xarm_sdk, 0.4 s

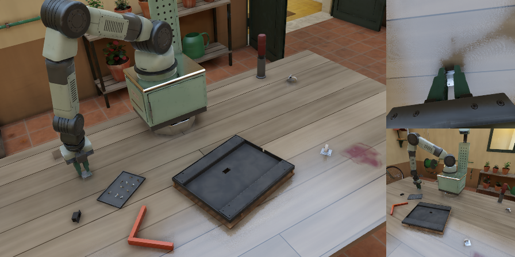R 109 -404 24, -18 -2 -98, -9 100 0, 17. Camera 1191 -469 869, -73 35 -58, 48 87 -9
arm.set_servo_cartesian([108.7, -404.1, 23.7, -179.7, -10.3, -174.8])
arm.set_gripper_position(153)

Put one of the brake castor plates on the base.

arm.set_servo_cartesian([150.1, -388.8, 60.3, -178.5, -6.5, -191.9])
arm.set_gripper_position(0)
